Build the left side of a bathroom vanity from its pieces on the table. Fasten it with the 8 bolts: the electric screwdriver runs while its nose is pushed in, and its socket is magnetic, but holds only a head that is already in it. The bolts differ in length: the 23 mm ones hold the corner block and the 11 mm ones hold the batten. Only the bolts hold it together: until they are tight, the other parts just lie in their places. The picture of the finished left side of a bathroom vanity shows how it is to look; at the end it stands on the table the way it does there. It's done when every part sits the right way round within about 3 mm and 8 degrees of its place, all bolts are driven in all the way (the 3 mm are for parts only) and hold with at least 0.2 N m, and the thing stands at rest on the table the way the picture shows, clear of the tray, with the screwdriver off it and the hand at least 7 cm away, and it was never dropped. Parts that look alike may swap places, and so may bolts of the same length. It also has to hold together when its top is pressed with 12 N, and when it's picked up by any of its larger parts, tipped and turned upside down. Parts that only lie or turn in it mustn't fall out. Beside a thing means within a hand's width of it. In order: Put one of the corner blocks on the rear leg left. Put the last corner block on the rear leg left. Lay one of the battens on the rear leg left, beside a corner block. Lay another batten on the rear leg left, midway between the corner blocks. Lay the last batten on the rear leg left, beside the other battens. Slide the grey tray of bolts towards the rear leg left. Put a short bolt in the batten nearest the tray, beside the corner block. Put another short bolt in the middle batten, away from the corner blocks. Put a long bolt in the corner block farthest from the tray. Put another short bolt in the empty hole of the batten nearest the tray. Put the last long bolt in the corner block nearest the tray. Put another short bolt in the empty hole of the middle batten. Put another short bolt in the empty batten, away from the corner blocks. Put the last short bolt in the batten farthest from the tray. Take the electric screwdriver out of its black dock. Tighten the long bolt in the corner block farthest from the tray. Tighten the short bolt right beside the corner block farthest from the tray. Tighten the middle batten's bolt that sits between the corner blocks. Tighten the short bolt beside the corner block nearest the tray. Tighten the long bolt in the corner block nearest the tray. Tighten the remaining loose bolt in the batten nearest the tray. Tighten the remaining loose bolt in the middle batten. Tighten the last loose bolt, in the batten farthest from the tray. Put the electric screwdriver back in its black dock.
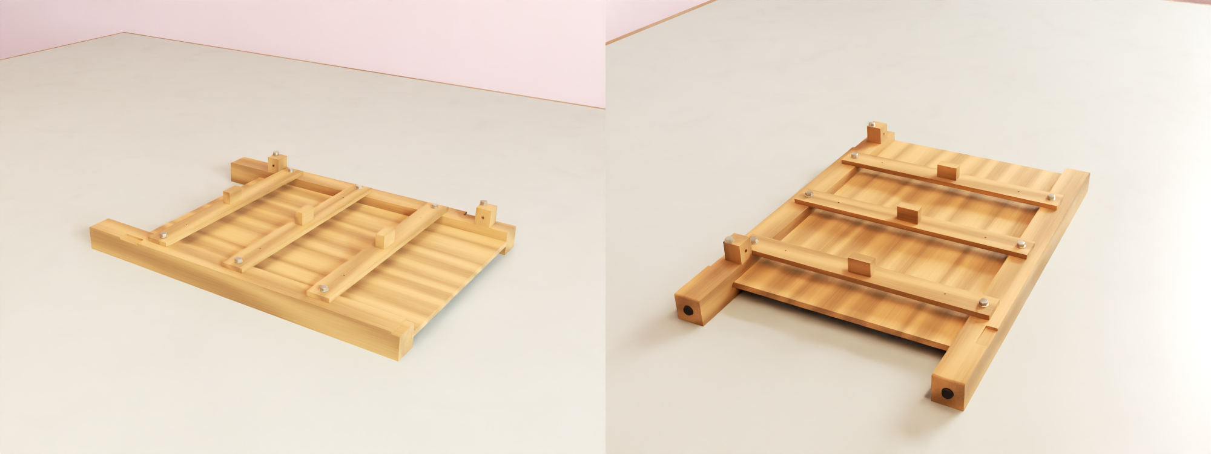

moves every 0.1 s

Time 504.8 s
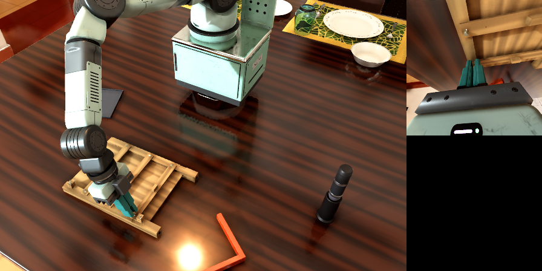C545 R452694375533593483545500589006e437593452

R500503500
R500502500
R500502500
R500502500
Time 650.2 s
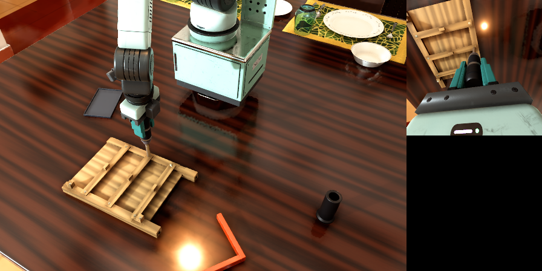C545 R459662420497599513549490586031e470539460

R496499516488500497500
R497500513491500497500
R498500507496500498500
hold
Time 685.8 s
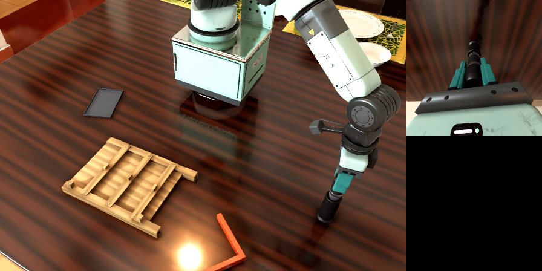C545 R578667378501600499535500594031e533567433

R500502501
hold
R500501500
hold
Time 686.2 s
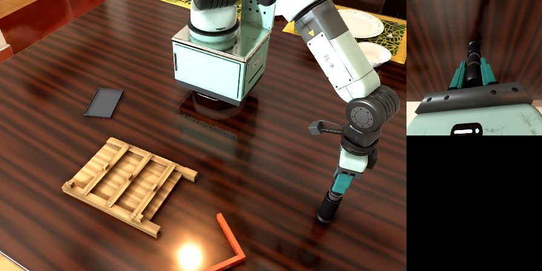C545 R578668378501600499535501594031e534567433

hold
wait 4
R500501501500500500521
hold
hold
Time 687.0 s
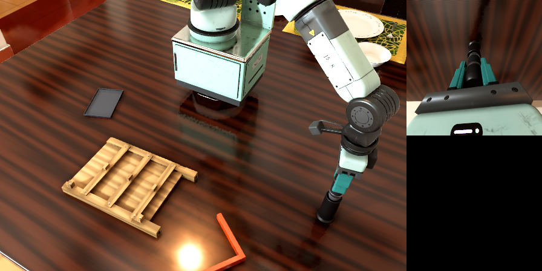C545 R578668378501600499535501594039e534567433

hold
R500500500
hold
R500497499
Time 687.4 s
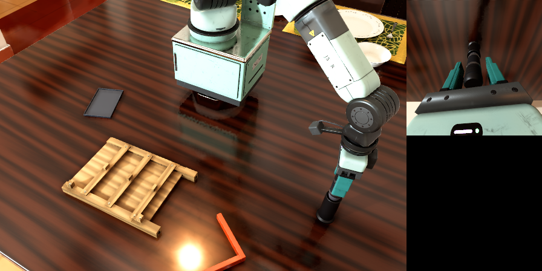C545 R578668378501600499535501594052e534567433

R500493499
R500484500
R500475500
R499468500
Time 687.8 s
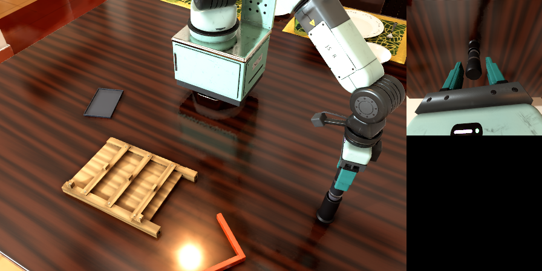C545 R578660378501600499535501594052e533564434

R500464500
R500464500
R500468500
R500476500
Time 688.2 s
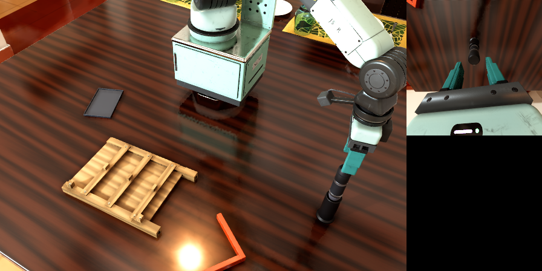C545 R578646378501600499535501594052e531557438

R501485500
R500492500
hold
hold
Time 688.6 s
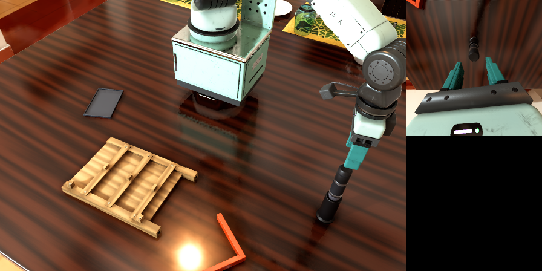C545 R578643378501600499535501594052e531556439

hold
hold
hold
hold
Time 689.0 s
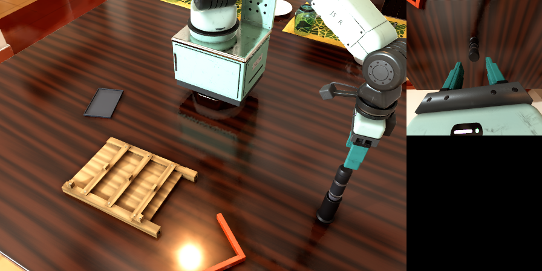C545 R578643378501600499535501594052e531556439

hold
hold
hold
hold
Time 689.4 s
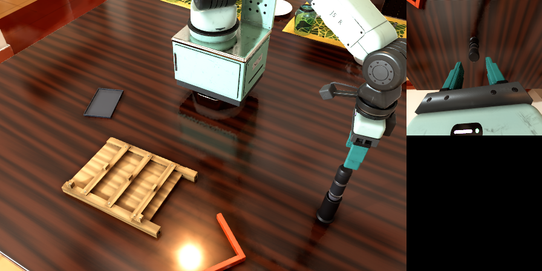C545 R578643378501600499535501594052e531556439

done
